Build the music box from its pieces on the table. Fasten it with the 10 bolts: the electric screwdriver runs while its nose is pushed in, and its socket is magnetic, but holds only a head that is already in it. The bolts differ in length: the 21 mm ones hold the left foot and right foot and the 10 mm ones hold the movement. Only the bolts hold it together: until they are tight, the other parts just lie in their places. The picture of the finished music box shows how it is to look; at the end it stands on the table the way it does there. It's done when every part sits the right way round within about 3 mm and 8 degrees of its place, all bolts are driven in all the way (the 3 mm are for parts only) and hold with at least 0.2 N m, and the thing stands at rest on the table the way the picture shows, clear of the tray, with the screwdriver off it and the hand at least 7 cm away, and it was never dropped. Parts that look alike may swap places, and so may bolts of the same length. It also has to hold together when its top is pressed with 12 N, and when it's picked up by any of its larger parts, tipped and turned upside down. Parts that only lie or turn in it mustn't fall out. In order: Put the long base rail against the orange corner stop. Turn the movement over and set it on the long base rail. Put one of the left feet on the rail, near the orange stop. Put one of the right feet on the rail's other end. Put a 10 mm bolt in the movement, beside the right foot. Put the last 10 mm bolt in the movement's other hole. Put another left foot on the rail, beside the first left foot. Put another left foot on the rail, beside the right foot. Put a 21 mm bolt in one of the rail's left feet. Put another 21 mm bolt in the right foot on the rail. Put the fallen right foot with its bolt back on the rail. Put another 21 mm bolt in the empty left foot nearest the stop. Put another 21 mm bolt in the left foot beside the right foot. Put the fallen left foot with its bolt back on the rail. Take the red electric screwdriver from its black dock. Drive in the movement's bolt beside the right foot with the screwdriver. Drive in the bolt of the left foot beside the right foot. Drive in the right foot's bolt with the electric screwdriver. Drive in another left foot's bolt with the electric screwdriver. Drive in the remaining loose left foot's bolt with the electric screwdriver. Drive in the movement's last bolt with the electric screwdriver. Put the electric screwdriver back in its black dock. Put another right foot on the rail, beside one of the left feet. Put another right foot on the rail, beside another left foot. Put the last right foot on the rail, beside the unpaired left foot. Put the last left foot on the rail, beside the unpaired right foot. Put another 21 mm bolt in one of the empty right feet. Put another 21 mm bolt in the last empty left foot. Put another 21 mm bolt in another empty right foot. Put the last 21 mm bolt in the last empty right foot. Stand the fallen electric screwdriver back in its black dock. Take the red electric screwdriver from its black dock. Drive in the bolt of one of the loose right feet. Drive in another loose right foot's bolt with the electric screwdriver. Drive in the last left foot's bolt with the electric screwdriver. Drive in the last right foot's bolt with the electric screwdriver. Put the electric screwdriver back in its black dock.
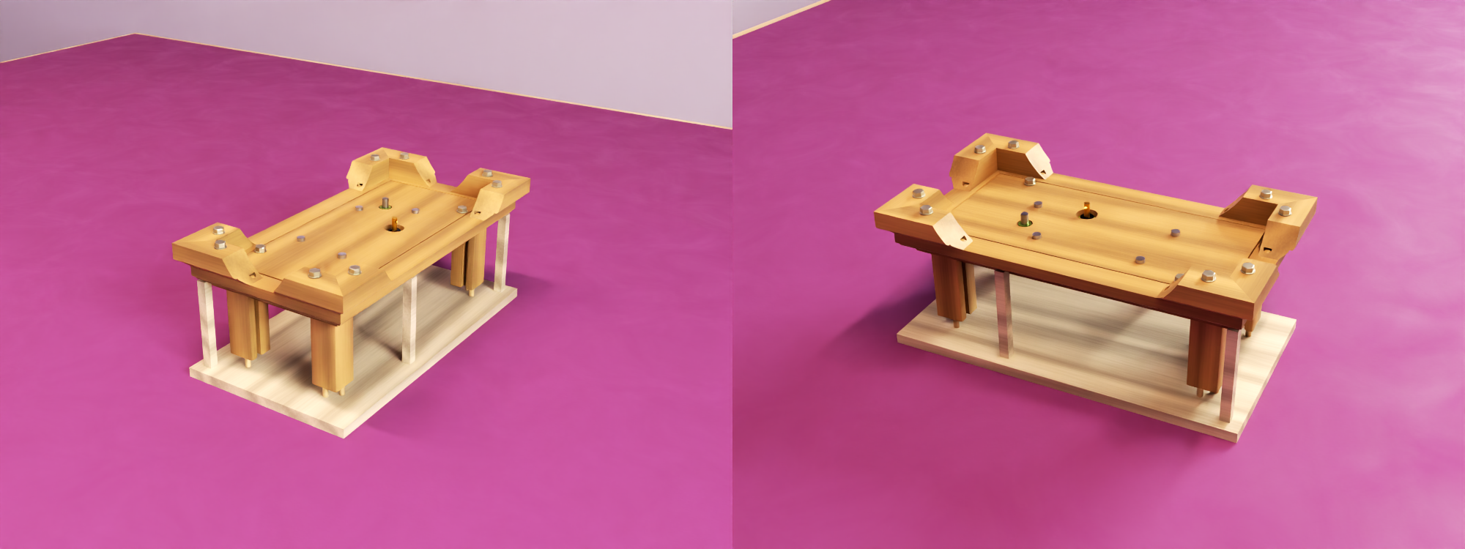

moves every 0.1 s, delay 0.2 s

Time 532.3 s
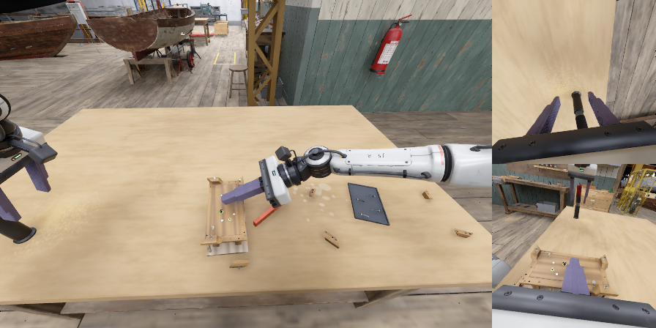C544 R484602321412547494493501600000e601543288 L367586310453588498499498400070e364531245

L461492495501500517500
L468493495501500514500
L478494496501500510500
L488496498500500506500
L495499499
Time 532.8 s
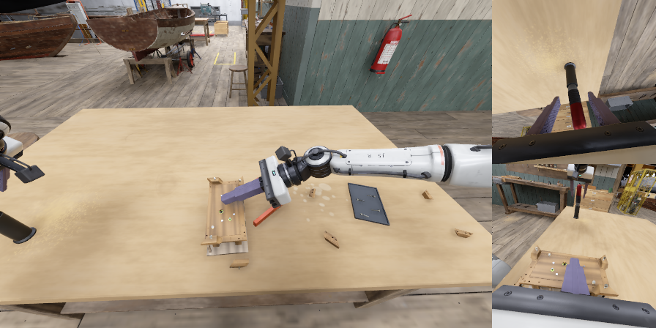C544 R484602321412547494493501600000e601543288 L348582308431572500500499400070e362533240

hold
hold
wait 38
R500498500
R500495500
R501490500
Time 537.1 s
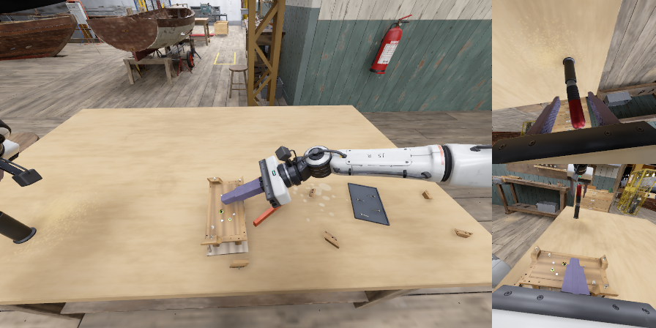C544 R484602321412547494493501600000e601542288 L347582307429571499500499400070e362533240

R502485500
R506479500500500499500
R509476498500500498530
R510479493501500494500
R510486488501500490500
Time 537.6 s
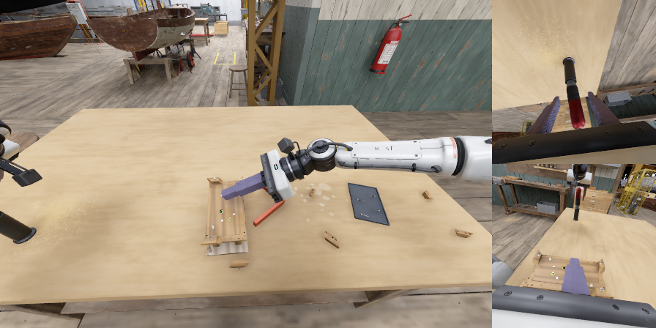C544 R486594321412547494494501600000e604535286 L347582307429571499500499400070e362533240

R507494483500500486500
R506502479500500483500
R506506478501500482500
R506507478501500482500
R506506479501500482500
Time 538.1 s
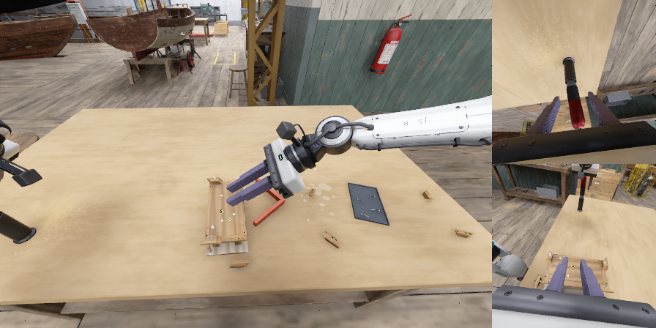C544 R490590313426567495494501600030e599511284 L347582307429571499500499400070e362533240

R507506478501500482500
R507506478501501482500
R506505478501501481500
R506505478501501481500
R507505478501500482500
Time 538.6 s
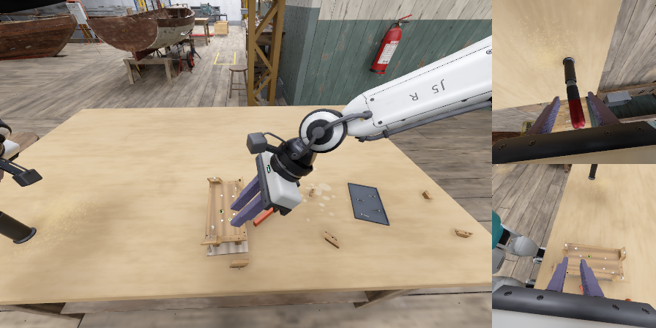C544 R493593301452588497496501600030e577487279 L347582307429571499500499400070e362533240

R507505478501500482500
R507504478501501482500e454482476
R507505479501501483500 Le500497500
R506506481501500485500e462493482
R505511486500500489500 Le500497500
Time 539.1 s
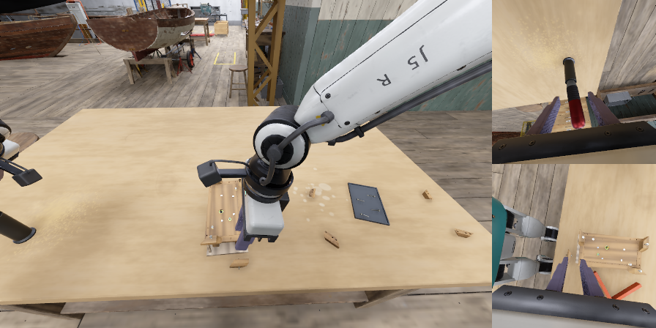C544 R497595289485599499498500600030e551474268 L347582307429571499500499400070e362533240

R503516491500500493500e480507500
R501520497e489512509 Le500497500
R501523499e493515514
R500523500e493514516
R500524500e492515515
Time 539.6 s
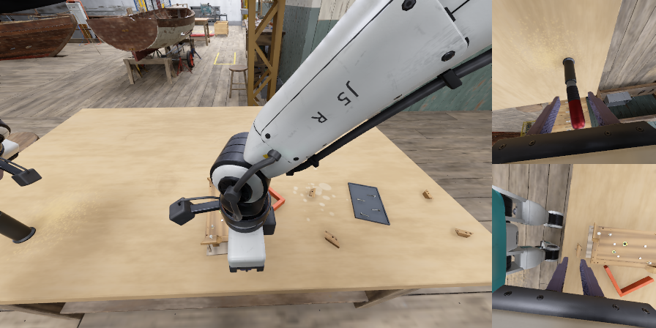C544 R498603283500600500498500600030e541477269 L347581307429571499500499400070e362532240

R500522500e492515514
R500519500e493513512
R500515500e495511509
R500510500
R500504500
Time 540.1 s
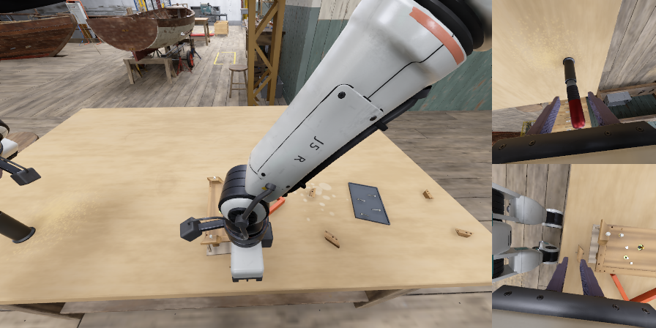C544 R499615283500600500498500600030e537485276 L347581307429571499500499400070e362532240

hold
hold
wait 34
R500500500500500500493
hold
hold
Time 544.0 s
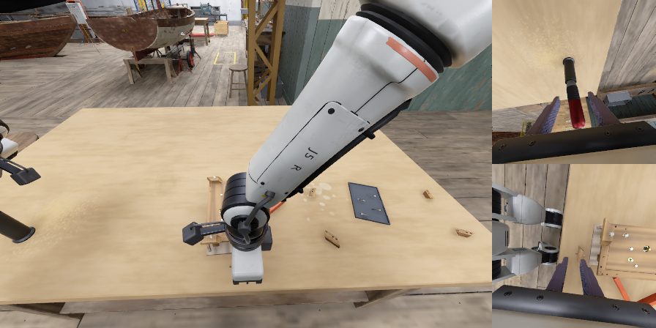C544 R498616283499600500498500600030e536485276 L347581307429571499500499400070e362531240

hold
hold
R500500501e502502503
R500501502501501500500e504503505
R500501504
R500501505502500500500
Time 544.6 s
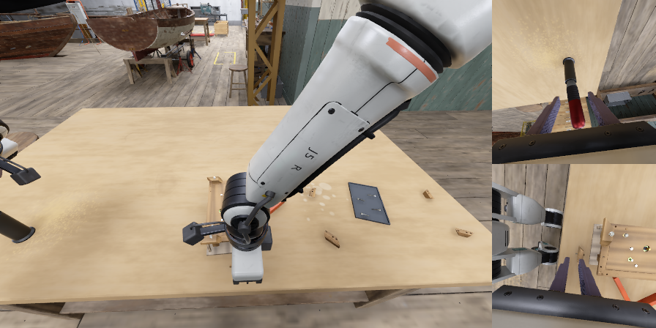C544 R498616283499600500499500600023e537486277 L347581307429571499500499400070e362531240

R500502506e498501501
R500504505502501500500e499503503
R500506504502501500500e499505503
R501507502
R500508500e498506505
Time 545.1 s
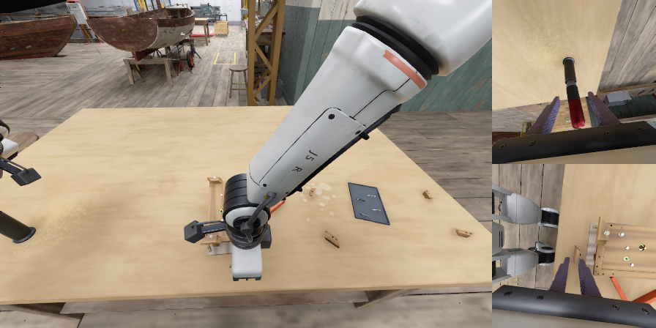C544 R498618286499600504500496600023e537487279 L347581307429571499500499400070e362532240

R500508500
R500507501e499506505
R500506500e502506506 L500500500
R500504500
R500502500e503504504
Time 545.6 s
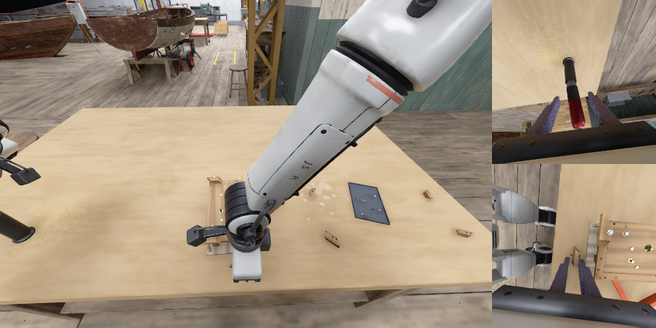C544 R499622286500600504500496600023e536491281 L347581307429571499500499400070e362532240

R500501500
hold
hold
R500500500500500500486
hold
hold
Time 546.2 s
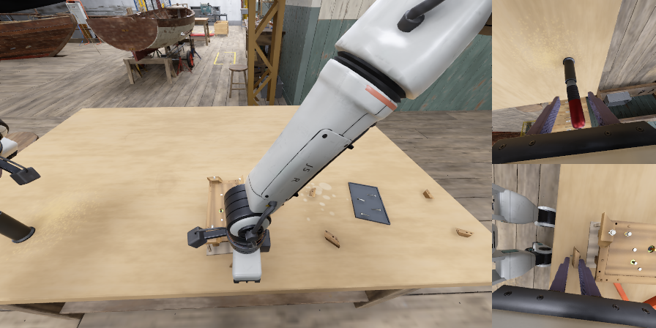C544 R499623286499600504500496600023e537492282 L347581307429571499500499400070e362531240

hold
hold
hold
hold
R500500500500500500495
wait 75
R500499500e503501502 L505496501
R500497499e507501504 L511492502501499499460
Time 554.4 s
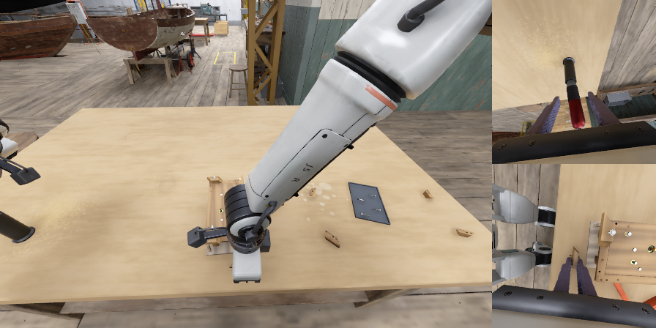C544 R499623286499600504500496600014e537492282 L347581307429571499500499400070e362531240

R500493498 L522488505501498496460
R500490497e512497502 L532487509501496493460
R501485496e517497503 L541490514501494489500
R501480496 L547494519500493485500
R500475495 L549497521500492484480e517478530
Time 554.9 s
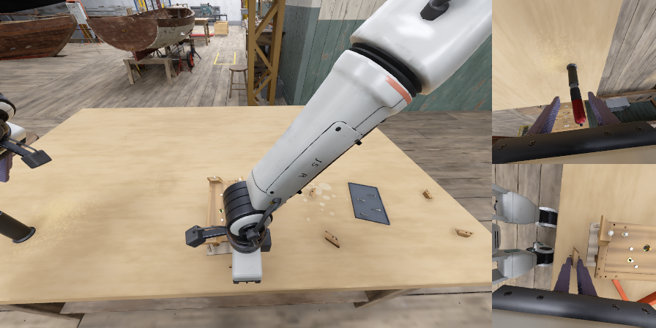C544 R499618285499600504500496600014e543491284 L361575311437578497506501400048e366527249

R500472494 L549498520501491483500e519472526
R500470496 L549496520501491483500e520475523
R500469498 L550496520500491484500e521481523
R499471502501499500500 L550497521500490484500e521485523
R497473508503497501500 L550497521500490483500
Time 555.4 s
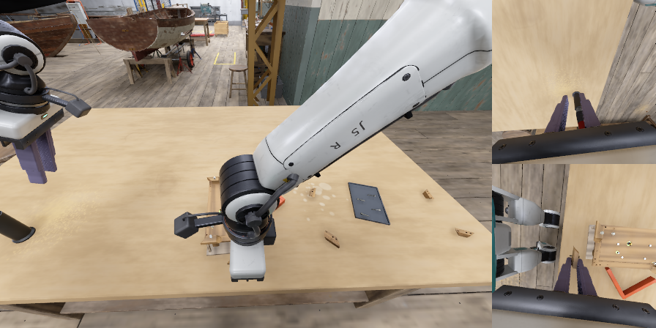C544 R499602283499600504500496600014e553484279 L388574322465593488522496403028e377515264

R492479517506495504500 L549497521499491483500
R488486524509492505500 L549496522499491484500
R485490530511490506500 L550495522498490484500
R484492534513489506500 L549494521498490484500
R484492535514489506500 L550494521498490485500e525502520
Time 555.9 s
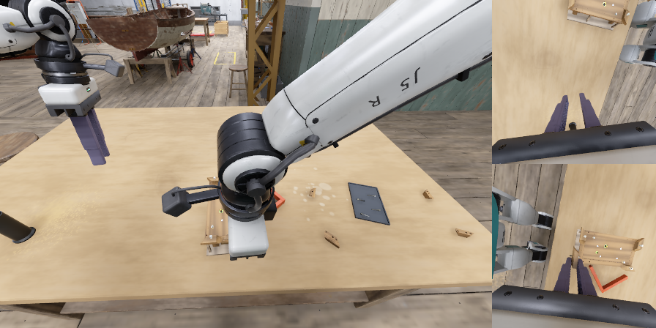C544 R494592293491598517489482598014e558480276 L416571333497598481537483409028e389514277

R484492534515489506500 L551495522497490485500
R484492533515490506500e490493492 L550494522497491484500
R484493534515490505500 L549494521496491484500
R484492534515490504500 L545497518496491486500
R485492534515490504500 L540501514497493489500
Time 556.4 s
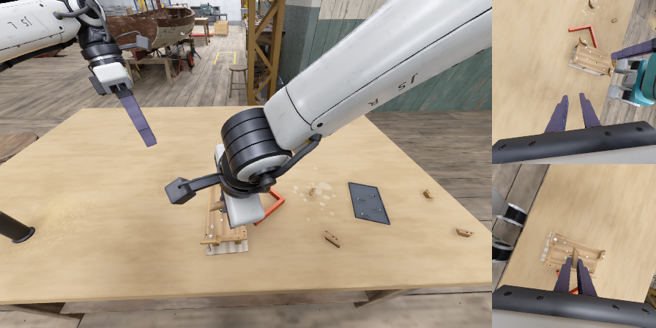C544 R485588312476589539473455585014e555478273 L443568344529593476546465419028e404516289

R484491535516491504500 L529506509499495492500
R484491534517491503500 L520510503499497495500
R484490533517491502500 L511511500
R484490533517492502500 L506508499
R484490532517492502500 L502505499
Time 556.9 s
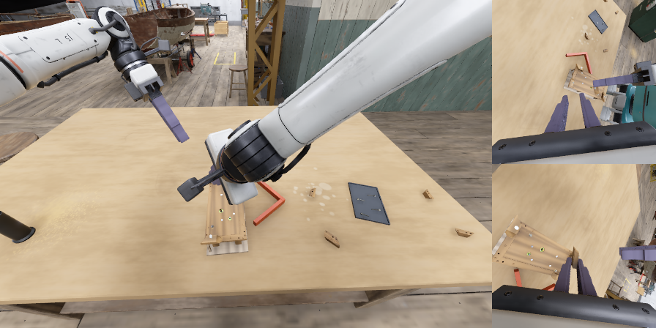C544 R477584331463573558462431562014e553482278 L458571348543587475547455424028e410522293

R484490532517492502500e515532528
R485490531517493502500e518538529
R487491528516494501500e516538525
R490493521512496501500
R494495514508498501500e506520510
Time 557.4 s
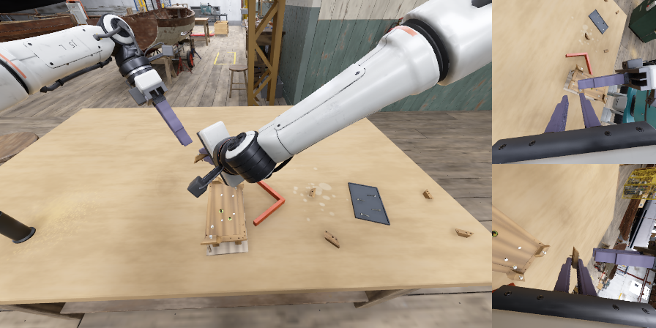C544 R469579347453552572457416532014e559499291 L459573348543587476547455424028e410522292

R497497507505499500500
hold
hold
hold
hold
hold
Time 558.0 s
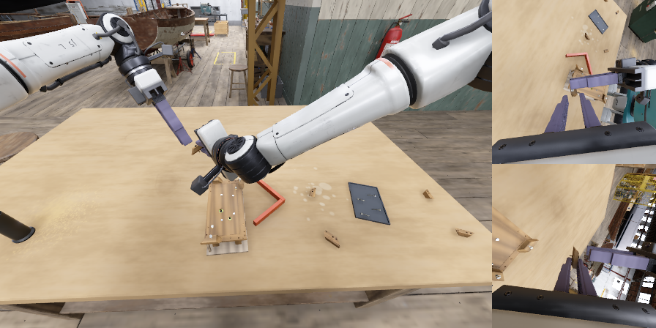C544 R468577351452545575457413525014e561504293 L458573348543587476547455424028e410522292

hold
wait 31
L501501500
L502502499
L503505498501501500500
L504508498501501499500
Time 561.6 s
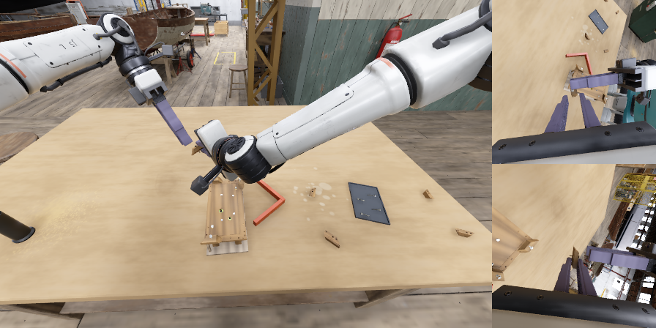C544 R468577351452545575457413525014e561504293 L459573348543587476547455424028e410522292

L505509498500501499500
L505509498
L505508497
L503507498
L502505499
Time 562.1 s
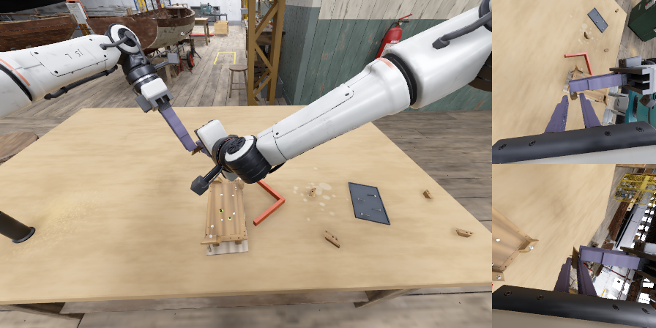C544 R468577351452545575457413525014e561504293 L462577346543587476546456423028e408524292

L501503499
hold
hold
L500500500500500500482
hold
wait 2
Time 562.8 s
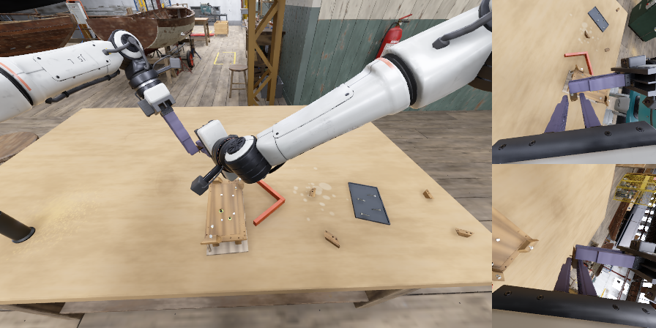C544 R468577351452545575457413525014e561504293 L462579346543587476546456423028e407525292

hold
hold
hold
L500500500500500500493
L500500500500500500504
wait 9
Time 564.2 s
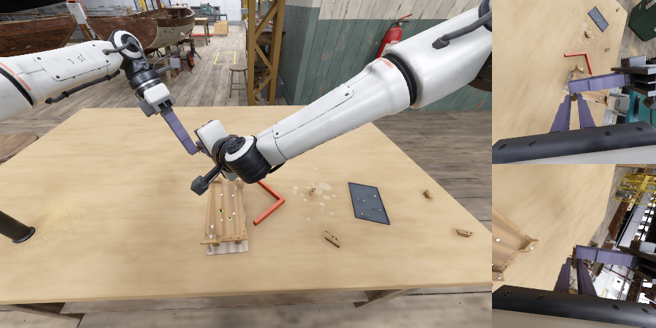C544 R468577351452545575457413525014e561504293 L462579346543587476546456423016e407525292

hold
hold
hold
hold
hold
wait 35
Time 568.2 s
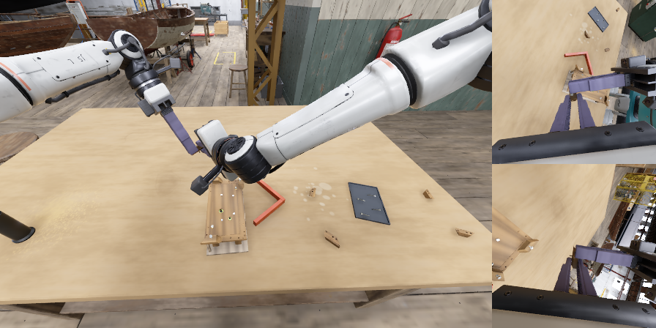C544 R468577351452545575457413525014e561504293 L462579346543587476546456423016e407525292

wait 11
R500500500500500500515
R500500500500500500513
hold
hold
hold
R501499499
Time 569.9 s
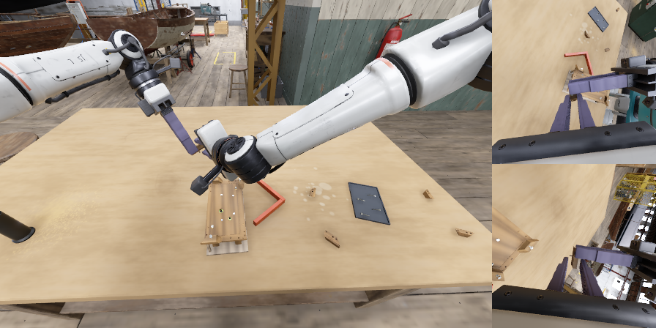C544 R468577351452545575457413525027e561504293 L462579346543587476546456423016e407525292

R502498497
R505495492
R509491487500500501493
R512485483499499501500
R514477481498499501500
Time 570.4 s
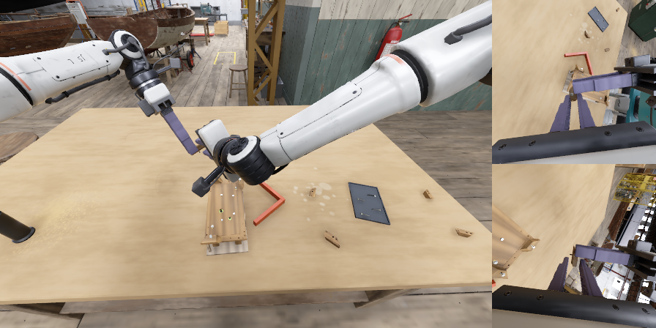C544 R470575348451545575457413525020e564502292 L462579346543587476546456423016e407525292

R513468484496499503500e524474480
R511460489494498505500
R509455493492498506500
R508453495491498506500e522468466
R508454496491497506500 L502501497501501501500
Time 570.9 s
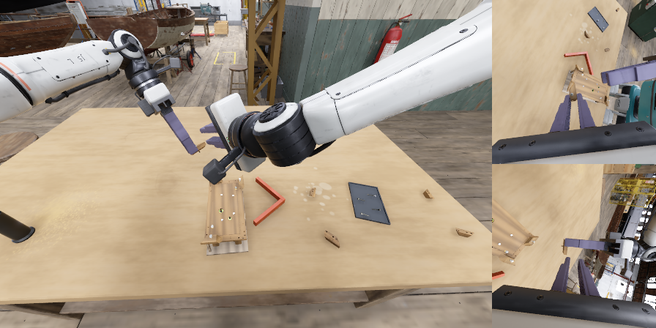C544 R477556340446548569462413531020e577489281 L462579346543587476546455423016e407525292

R508458497491497506500e515477467 L504503493502502501500
R508463498491497506500 L506504490503503502500
R506468498492498506500e511490480 L508505487503504503500
R505471498492499506500e523509500 L509506483504504503500
R506476497491498505500e529524513 L510507482505505503500
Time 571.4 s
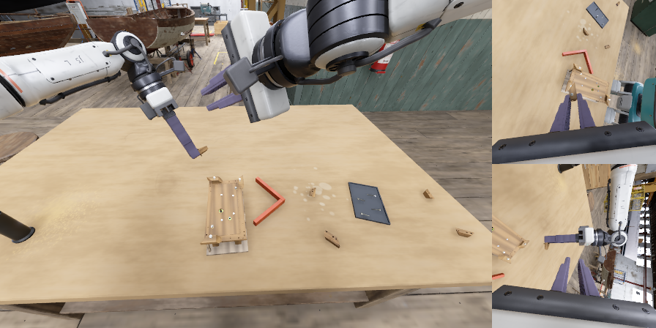C544 R481534338437551559471415543020e584477264 L464581341539589477544460419016e404524290

R508475497490497506500 L514509476506507505500
R510472496487496507500 L518513467507509507500e492489493
R512474495485496508500 L520514462508510508500
R512481494484496508500 L520514462508511508500
R512490494483496507500 L521514462508512508500
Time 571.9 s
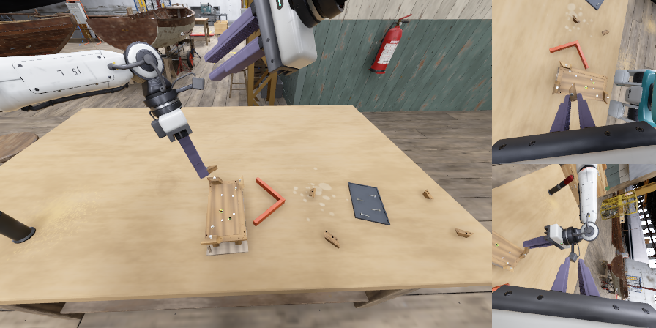C544 R486520337428554544479423560020e599491270 L473587326526595485535476409016e399519287

R513497495483496506500 L522513462507512508500
R513506494483496506500 L522513462507511508500
R512514494483497506500 L521515462506511509500e526486507
R512522495483497505500 L519515465505511508500
R513530495483496504500 L515514470504509507500
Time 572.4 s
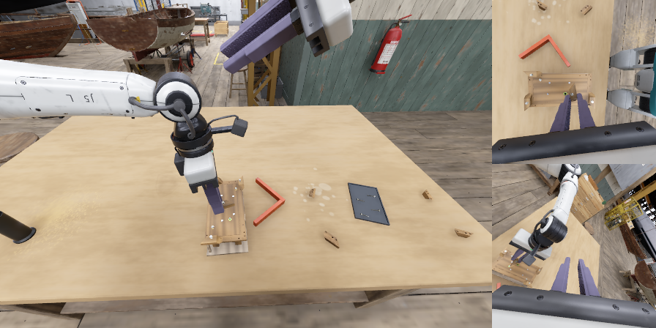C544 R493521333419554521483443581020e604503275 L484595305509600496517495402016e408514289

R513537495484496503500 L511513480503506505500
R513543495484497502500e508524505 L507513488502504503500
R512546495485497502500 L503511494
R510548495486497502500 L501508498
R509550495487497501500e502524506
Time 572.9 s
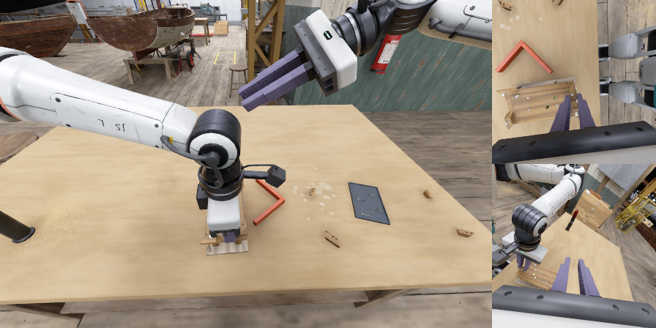C544 R500541331415552499480469593020e609517278 L489601295500600501506501400016e418511292

R509550496488497500500
R509549496489497500500
R508550497490498500500
R508548497491498499500e496520506
R507544497492498499500
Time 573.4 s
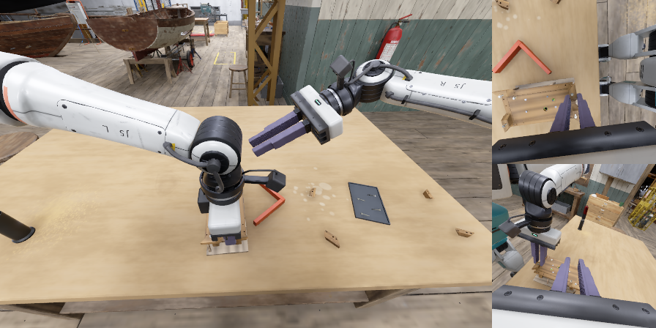C544 R505568328414548483475490596020e609531281 L489602295500600501506501400016e418512292

R505534498494498499500
R503524499496499499500
R502512499498500500500
R501504500499500500500 L500500500
hold
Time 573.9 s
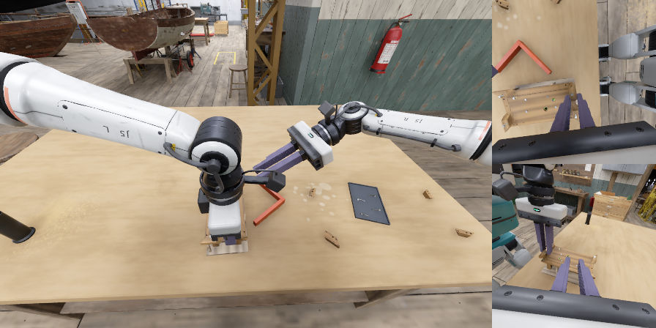C544 R507585327415546476473500596020e607539284 L489603295500600501506501400016e418512292

hold
hold
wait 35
L501500500
L502500500
L503501500
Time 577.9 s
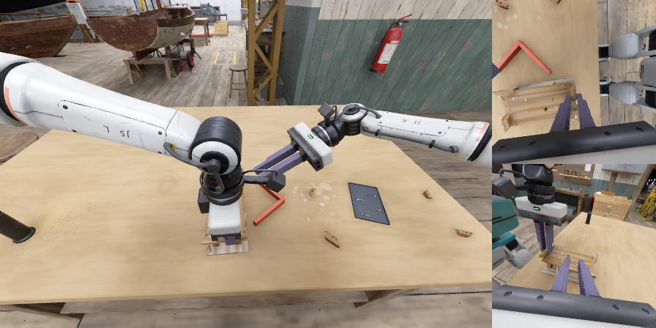C544 R507585328415547476473500596020e607539284 L490603295500600501506501400016e418512292

hold
L502502500
L501502500
L501502500
L500502500
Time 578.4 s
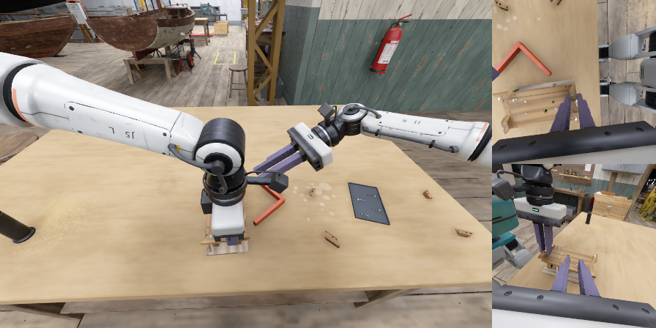C544 R507585328415547476473500596020e607539284 L491603295500600501506501400016e420512293

L500503501
hold
L499501499
hold
L501501499
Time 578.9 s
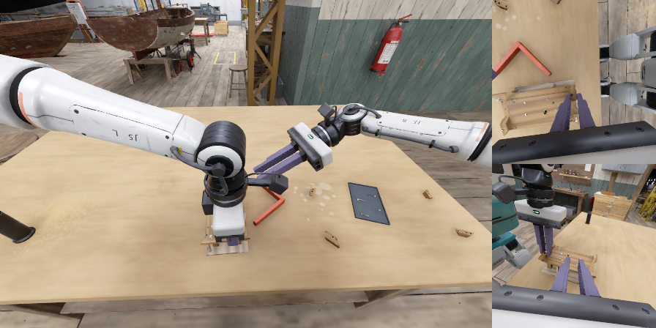C544 R507585328415547476473500596020e607539284 L491604295500600501506501400016e420513293

hold
L500501501
hold
L499501500
hold
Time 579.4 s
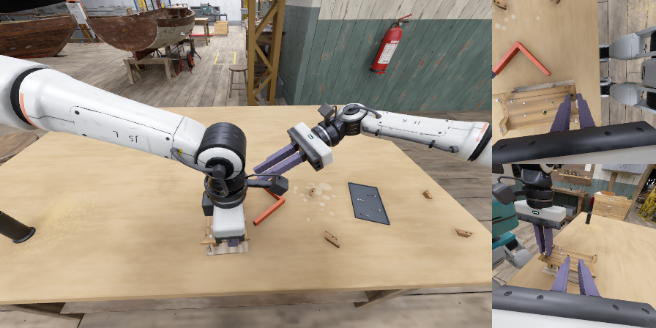C544 R507585328415547476473500596020e607539284 L491605295500600501506501400016e420513293

L500501500
L500502500
hold
hold
hold
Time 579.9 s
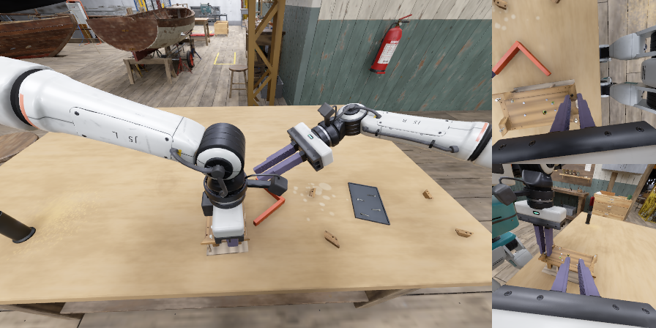C544 R507585328415547476473500596020e607539284 L491605295500600501506501400016e420513293

hold
hold
hold
hold
hold
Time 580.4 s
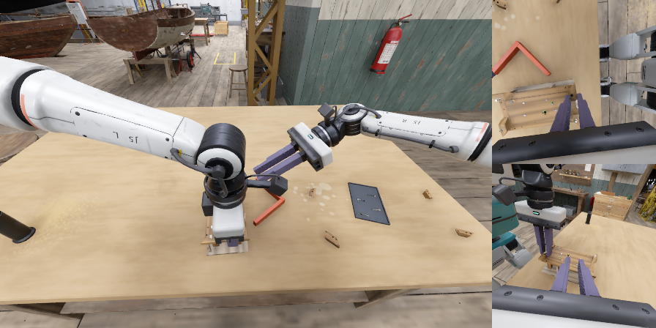C544 R507585328415547476473500596020e607539284 L491605295500600501506501400016e420513293

hold
hold
hold
hold
hold
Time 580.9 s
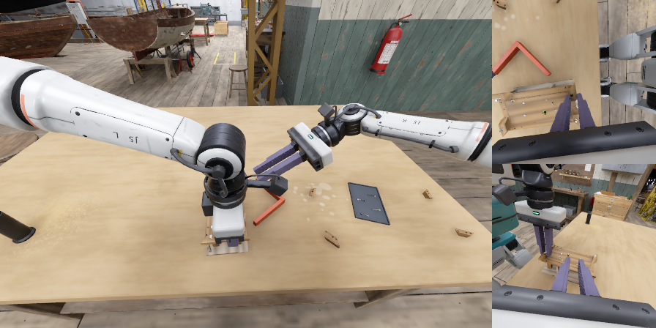C544 R507585328415547476473500596020e607539284 L491605295500600501506501400016e420513293

hold
hold
hold
hold
hold
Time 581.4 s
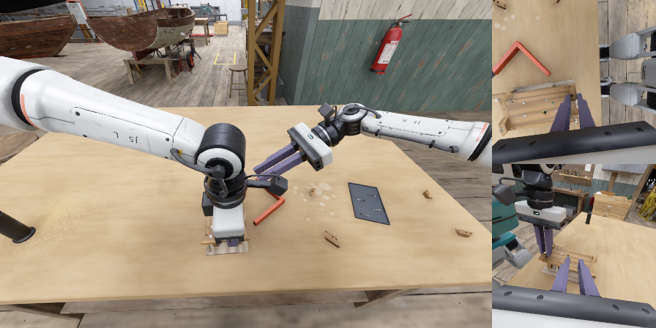C544 R507585328415547476473500596020e607539284 L491605295500600501506501400016e420513293

hold
hold
hold
hold
hold
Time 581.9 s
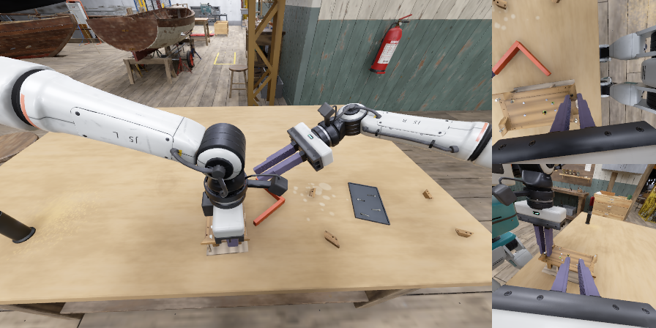C544 R507585328415547476473500596020e607539284 L491605295500600501506501400016e420513293

hold
hold
hold
hold
hold
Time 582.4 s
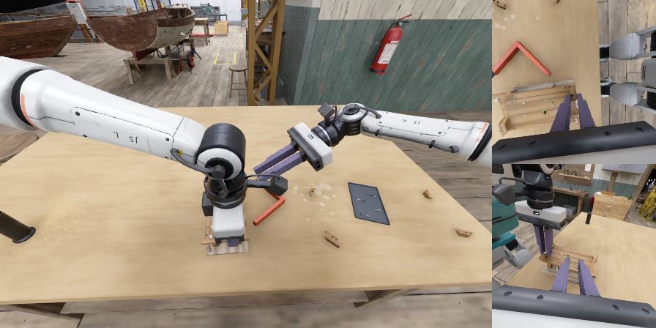C544 R507585328415547476473500596020e607539284 L491605295500600501506501400016e420513293

hold
hold
hold
hold
hold
